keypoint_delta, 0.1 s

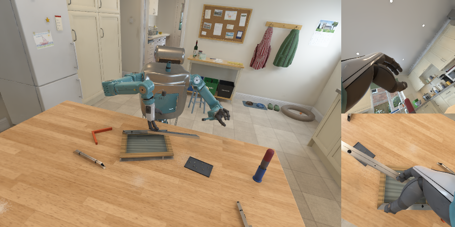R -15 542 877, 46 72 52, -23 66 -72, 84, tips 15 -1 124, 24 95 126, 7 101 125. L 382 517 895, 16 14 -98, -1 99 14, 32, tips 15 -24 124, 24 -70 125, 7 -71 125. Base. Camera 1501, 5 48 87, 99 -10 0

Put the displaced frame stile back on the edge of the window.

R535498514498494502506493511t500500500i500499500m500499500 L479516511474479492466488499t500500500m500500500
